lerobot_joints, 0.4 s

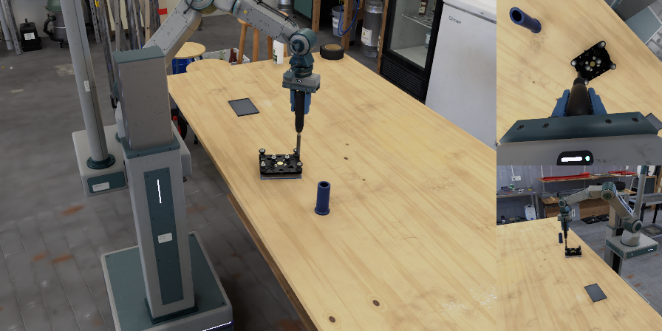R joints 84 38 -49 88 30 67 89, -183 -491 241, 0 0 -100, 74 68 0, 35. Torso joints 496. Base. Camera -1564 210 1006, 79 -30 -54, -36 -93 -1
{"j1.pos": 84.1, "j2.pos": 38.2, "j3.pos": -48.9, "j4.pos": 88.4, "j5.pos": 30.2, "j6.pos": 67.4, "j7.pos": 88.6, "grip.pos": 31, "t1.pos": 496.0, "forward.pos": 0.0, "left.pos": 0.0, "turn_left.pos": 0.0}

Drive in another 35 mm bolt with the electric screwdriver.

{"j1.pos": 78.7, "j2.pos": 38.0, "j3.pos": -49.0, "j4.pos": 89.2, "j5.pos": 30.2, "j6.pos": 67.0, "j7.pos": 93.6, "grip.pos": 22, "t1.pos": 496.1, "forward.pos": 0.0, "left.pos": 0.0, "turn_left.pos": 0.0}
